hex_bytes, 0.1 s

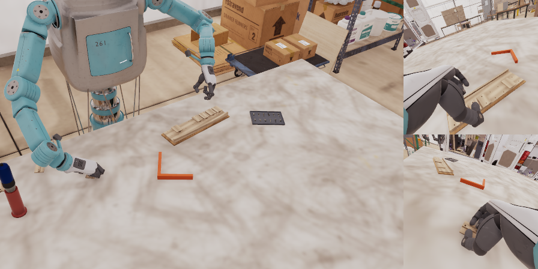R -346 1061 1017, 4 91 40, 100 0 -10, 5, tips 18 32 106, 18 61 108, 7 44 74. L 52 947 1393, -33 91 -24, -57 0 82, 30, tips 16 -16 107, 16 -78 107, 7 -43 74. Base. Camera 1060, 4 64 77, 100 -6 0

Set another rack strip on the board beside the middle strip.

800800800800800800FFF800800800800800800800800800800800800800800800B09800800800800800800800800800800800800
